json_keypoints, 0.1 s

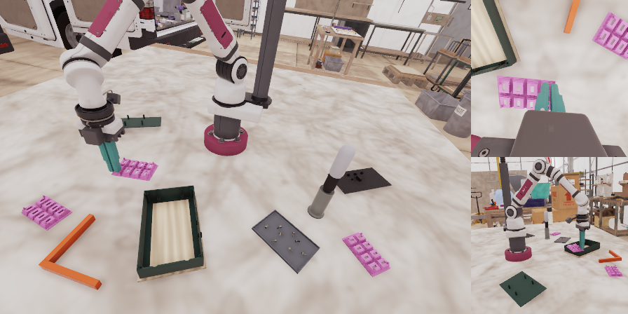R 351 -207 862, -1 -1 -100, 13 -99 1, 3. Camera 697 155 1258, -78 -12 -62, -23 97 10
{"arm": {"points": [351.8, -206.0, 981.6, 349.2, -196.0, 861.5, 352.2, -218.4, 861.7]}}

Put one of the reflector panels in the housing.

{"arm": {"points": [375.7, -157.2, 981.7, 372.6, -147.2, 861.8, 377.9, -166.5, 861.7]}}
